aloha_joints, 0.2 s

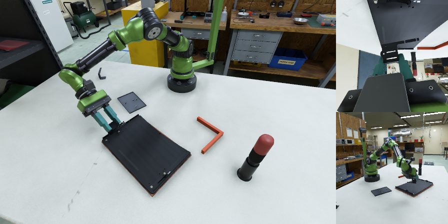R joints 55 53 -42 78 36 117 -1, 243 -442 123, 70 30 -65, -47 88 -11, 32. Camera 678 -441 542, -65 33 -69, 47 88 -2
[0.962, 0.922, -0.725, 1.365, 0.630, 2.040, -0.011, 0.34]

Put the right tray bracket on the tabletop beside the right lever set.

[0.977, 1.007, -0.778, 1.352, 0.710, 2.058, 0.052, 0.28]
